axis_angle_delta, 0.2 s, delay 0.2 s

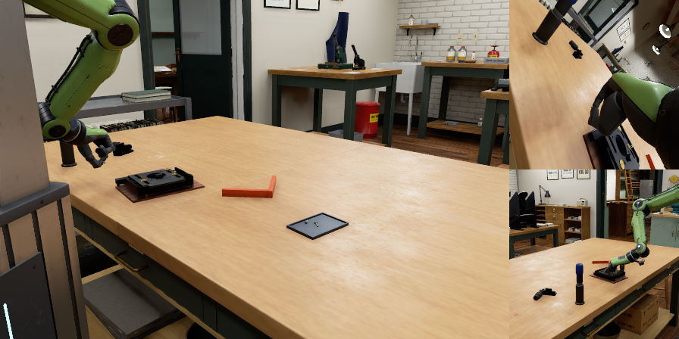R 160 -634 62, -19 -32 -93, 17 -94 29, 0, tips 18 41 106, 19 54 107, 6 43 71, -10 41 63. Base. Camera -583 324 389, 29 -91 -29, -95 -30 -1

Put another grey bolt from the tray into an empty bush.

position: -4.2 -0.4 0.8; rotation: -0.19 0.97 -0.13 17.3; thumb: 0.0 0.0 0.0; index: 0.0 -0.1 0.0; middle: 0.0 0.0 0.0; ring: 0.0 0.0 0.0
base: 0.0 0.0 0.0
